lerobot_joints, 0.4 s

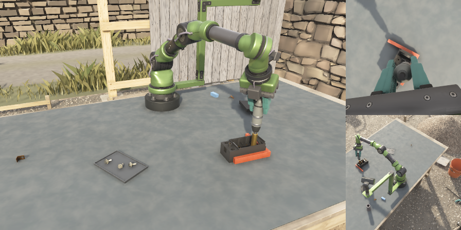R joints -2 55 9 40 -25 119 24, 525 129 174, -25 37 -90, 83 56 0, 31. Camera 1104 -386 493, -84 33 -43, 37 93 -1
{"j1.pos": -1.5, "j2.pos": 55.4, "j3.pos": 9.4, "j4.pos": 40.2, "j5.pos": -24.6, "j6.pos": 119.2, "j7.pos": 23.5, "grip.pos": 33}

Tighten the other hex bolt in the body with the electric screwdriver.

{"j1.pos": -2.0, "j2.pos": 58.5, "j3.pos": 9.6, "j4.pos": 35.3, "j5.pos": -25.3, "j6.pos": 121.5, "j7.pos": 22.0, "grip.pos": 0}
